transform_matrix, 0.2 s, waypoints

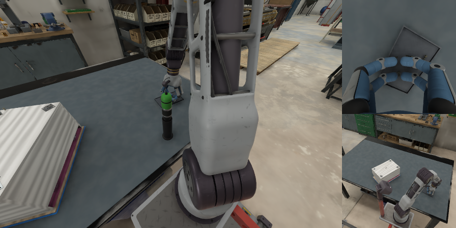R 721 -214 15, -4 11 -99, 93 36 0, 5, tips 18 -11 131, 18 11 130, -18 11 131, -18 -11 131. Base. Camera 311 138 443, 53 -45 -72, -65 -76 0
matrix: -0.361 0.932 -0.039 0.721 0.926 0.363 0.105 -0.214 0.112 0.002 -0.994 0.015; gripper: 0.005; thumb: 0.018 -0.011 0.131; index: 0.018 0.011 0.130; middle: -0.018 0.011 0.131; ring: -0.018 -0.011 0.131
base: 0.000 0.000 0.000

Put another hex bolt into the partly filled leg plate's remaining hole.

matrix: -0.369 0.928 -0.040 0.721 0.922 0.372 0.105 -0.214 0.112 0.002 -0.994 0.012; index: 0.018 0.010 0.130
